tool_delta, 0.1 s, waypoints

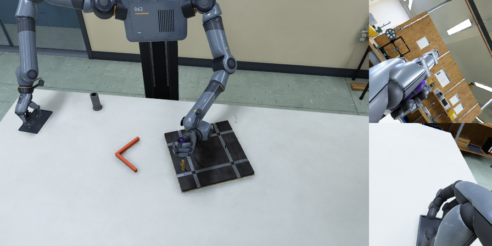R -692 1043 997, 30 95 -10, -48 6 -87, 2, tips 17 33 108, 25 60 109, 6 43 74, -13 40 66. L -61 860 713, -91 -28 -30, -37 23 90, 0, tips 69 -94 79, 25 -46 84, 6 -35 71, -13 -36 71. Base. Camera 1087, 0 73 69, 100 0 0

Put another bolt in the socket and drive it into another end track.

R483505500502502501501t500499500i500501500m500500500r500500500 L496499497500500500500t499499500i500500497m500498496r500499497 B500500501
